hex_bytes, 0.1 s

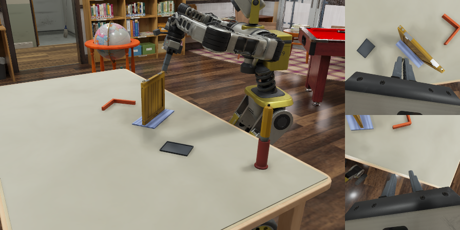R -22 339 1787, -42 91 -7, -85 -37 37, 34. L -33 355 1373, -31 94 -16, -15 12 98, 6. Base. Camera 613, 0 39 92, 100 0 0

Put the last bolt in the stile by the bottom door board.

800800800800800800B1480B9057B58088AB7AAFF9800800800
